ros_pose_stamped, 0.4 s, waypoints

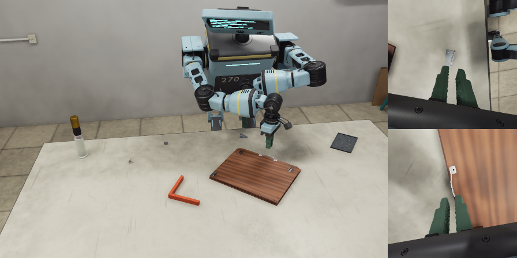R 560 46 82, 0 0 -100, 77 -63 0, 11. L 352 -20 73, -1 0 -100, -91 42 1, 14. Base. Camera 1870 -394 995, -85 7 -52, 10 99 -3
right_pose: {position: {x: 0.5599, y: 0.0455, z: 0.0824}, orientation: {x: 0.904, y: 0.428, z: 0.001, w: 0.001}}
right_gripper: {position: 0.0106}
left_pose: {position: {x: 0.3518, y: -0.0197, z: 0.0726}, orientation: {x: 0.537, y: -0.844, z: -0.002, w: 0.002}}
left_gripper: {position: 0.0135}
base: {forward: 0.0000, left: 0.0000, turn_left: 0.000}

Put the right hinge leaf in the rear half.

right_pose: {position: {x: 0.5598, y: 0.0457, z: 0.0825}, orientation: {x: 0.904, y: 0.428, z: 0.002, w: 0.000}}
left_pose: {position: {x: 0.3523, y: -0.0229, z: 0.0577}, orientation: {x: 0.534, y: -0.846, z: 0.001, w: 0.000}}
base: {forward: 0.0000, left: 0.0002, turn_left: 0.000}
